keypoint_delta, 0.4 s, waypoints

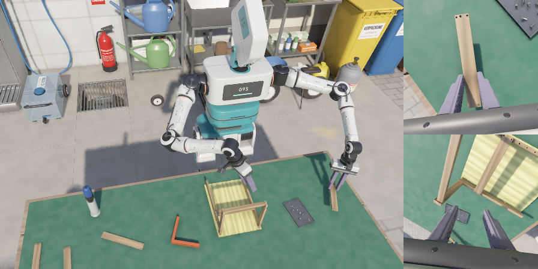R 267 1163 843, 43 90 -6, -45 27 85, 57. L 758 1341 972, -10 97 -20, -97 -6 22, 29. Base. Camera 1395, 3 71 71, 100 -4 0

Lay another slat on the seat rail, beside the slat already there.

R504477505532475508527490499 L475445498460471473400481493
